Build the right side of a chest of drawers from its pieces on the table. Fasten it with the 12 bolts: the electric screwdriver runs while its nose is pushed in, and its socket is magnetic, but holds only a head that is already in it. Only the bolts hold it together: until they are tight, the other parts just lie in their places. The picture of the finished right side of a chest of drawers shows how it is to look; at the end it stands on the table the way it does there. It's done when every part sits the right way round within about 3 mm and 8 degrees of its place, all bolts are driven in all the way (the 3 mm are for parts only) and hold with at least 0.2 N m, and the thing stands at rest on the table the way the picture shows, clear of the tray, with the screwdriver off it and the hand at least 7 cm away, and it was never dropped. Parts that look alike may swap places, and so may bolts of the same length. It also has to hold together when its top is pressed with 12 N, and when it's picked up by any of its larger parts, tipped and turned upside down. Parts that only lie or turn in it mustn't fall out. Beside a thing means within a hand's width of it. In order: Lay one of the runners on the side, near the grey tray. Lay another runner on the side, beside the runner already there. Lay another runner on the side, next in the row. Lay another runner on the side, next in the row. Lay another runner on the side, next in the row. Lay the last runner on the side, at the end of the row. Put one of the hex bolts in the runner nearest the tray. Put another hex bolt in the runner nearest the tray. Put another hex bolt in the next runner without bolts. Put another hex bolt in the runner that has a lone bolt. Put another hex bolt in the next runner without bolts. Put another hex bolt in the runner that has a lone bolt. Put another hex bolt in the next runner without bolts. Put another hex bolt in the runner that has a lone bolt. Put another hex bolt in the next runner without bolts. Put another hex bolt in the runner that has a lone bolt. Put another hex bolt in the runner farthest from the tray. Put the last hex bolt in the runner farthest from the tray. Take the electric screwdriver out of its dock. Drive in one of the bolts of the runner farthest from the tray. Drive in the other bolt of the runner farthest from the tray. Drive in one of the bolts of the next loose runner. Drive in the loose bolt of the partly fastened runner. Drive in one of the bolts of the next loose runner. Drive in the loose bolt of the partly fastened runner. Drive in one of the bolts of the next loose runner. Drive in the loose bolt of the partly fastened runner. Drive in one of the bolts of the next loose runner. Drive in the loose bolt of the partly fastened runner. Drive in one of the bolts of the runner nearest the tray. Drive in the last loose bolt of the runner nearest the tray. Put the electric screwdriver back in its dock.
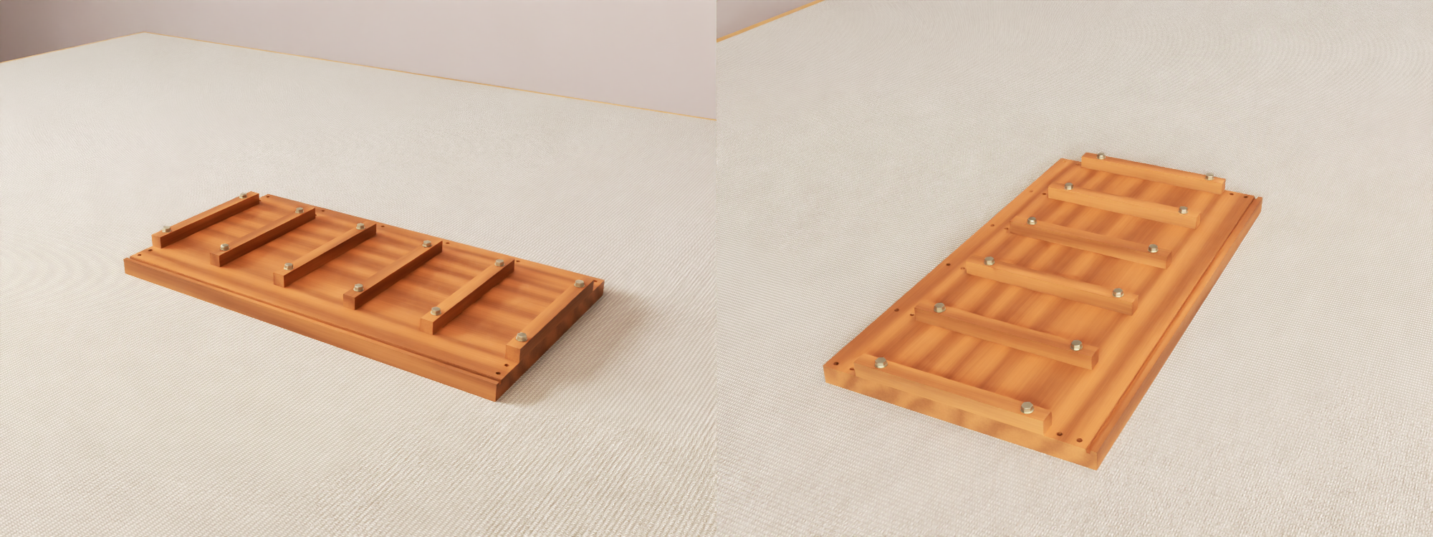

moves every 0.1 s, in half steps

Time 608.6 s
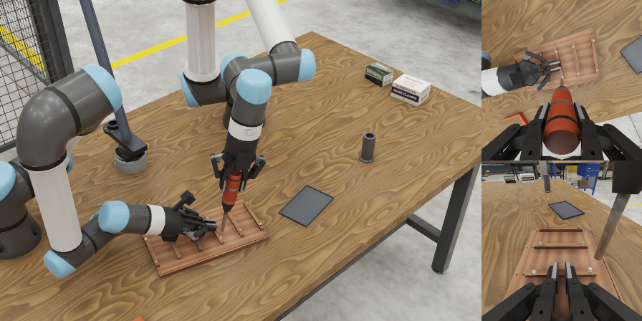C538 R475771527580549535540500409010 L491728518479598495596521516037

hold
hold
hold
hold
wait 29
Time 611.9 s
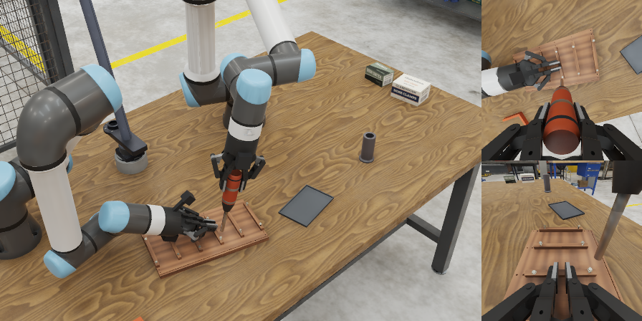C538 R475771527580549535540500408010 L491728518479598495596521516037

L499504501
L497512503
L494520503
L494524503
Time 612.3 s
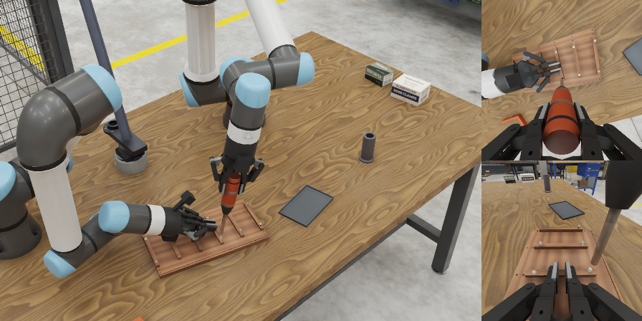C538 R475771527580549535540500408010 L490731519479598495596521516037

L496520501
L500514500
L501508499
L500506500
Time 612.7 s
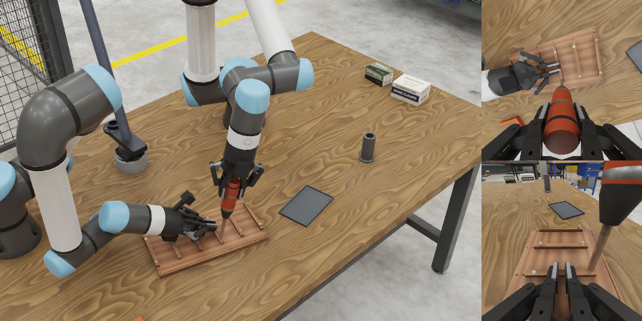C538 R475771527580549535540500408010 L490735519479598495596521516037

L497504500
L496502501
L494502500
L492500500500500500500
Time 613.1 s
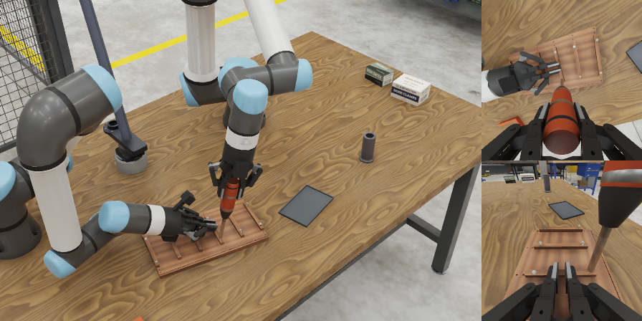C538 R475771527580549535540500408010 L489735519480598495596521516037

L484500499501500493500
L479500498503500489500
L476498496503500486500
L476498496503500483500
